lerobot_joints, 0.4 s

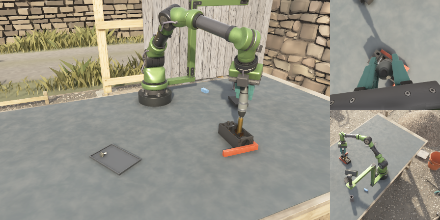R joints 6 46 31 62 -32 105 34, 469 162 176, -28 33 -90, 76 65 0, 30. Camera 1104 -386 493, -84 33 -43, 37 93 -1
{"j1.pos": 6.4, "j2.pos": 46.1, "j3.pos": 31.2, "j4.pos": 61.7, "j5.pos": -31.6, "j6.pos": 105.5, "j7.pos": 34.3, "grip.pos": 32}

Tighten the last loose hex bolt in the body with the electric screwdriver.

{"j1.pos": 7.5, "j2.pos": 46.1, "j3.pos": 32.0, "j4.pos": 63.6, "j5.pos": -29.2, "j6.pos": 101.5, "j7.pos": 34.4, "grip.pos": 0}
